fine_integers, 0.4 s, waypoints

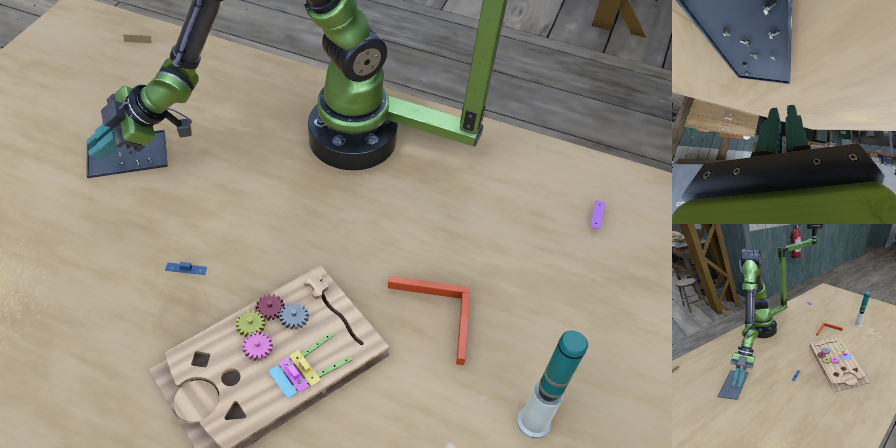R 280 -370 78, 32 -67 -67, 72 63 -29, 12. Camera 936 397 993, -57 -26 -78, -42 91 0
27997,-36968,7815,8604,22735,-7457,1180

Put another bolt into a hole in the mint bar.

23288,-44358,7752,13591,18485,-7135,1180
